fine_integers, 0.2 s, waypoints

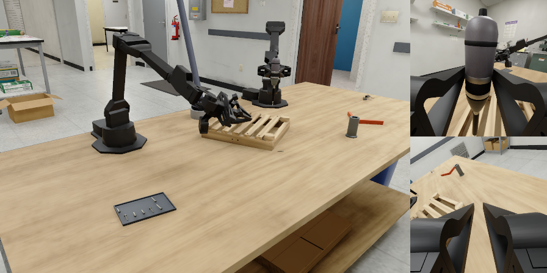R 521 -216 176, 34 82 -45, 82 -50 -30, 13. L 335 147 257, 66 -75 8, -75 -66 0, 35. Camera 1199 -960 512, -71 59 -37, 64 77 0
52109,-21640,17639,-20055,-9000,-9764,1289,33499,14740,25691,16377,-7491,17736,3500

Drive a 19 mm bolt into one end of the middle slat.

52974,-25926,16335,-21239,-8538,-8733,1289,30946,15990,23264,16210,-7705,17523,2500
